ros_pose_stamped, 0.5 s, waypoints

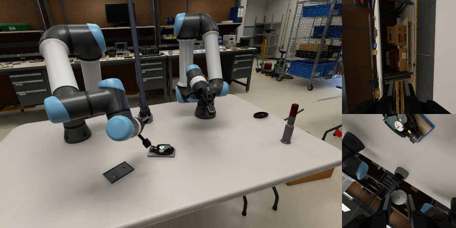R 407 -82 187, -84 29 -46, 0 -84 -54, 26. L 521 199 266, 92 -12 -37, -37 2 -93, 14. Camera 1144 -150 581, -87 25 -43, 30 95 -4
right_pose: {position: {x: 0.4066, y: -0.0822, z: 0.1865}, orientation: {x: -0.843, y: -0.134, z: 0.460, w: 0.245}}
right_gripper: {position: 0.0255}
left_pose: {position: {x: 0.5206, y: 0.1988, z: 0.2664}, orientation: {x: -0.554, y: 0.614, z: -0.428, w: 0.364}}
left_gripper: {position: 0.0140}

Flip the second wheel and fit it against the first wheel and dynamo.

right_pose: {position: {x: 0.4004, y: -0.0561, z: 0.1571}, orientation: {x: -0.875, y: -0.317, z: 0.324, w: 0.171}}
right_gripper: {position: 0.0160}
left_pose: {position: {x: 0.5638, y: 0.3753, z: 0.2669}, orientation: {x: -0.722, y: 0.498, z: -0.328, w: 0.351}}
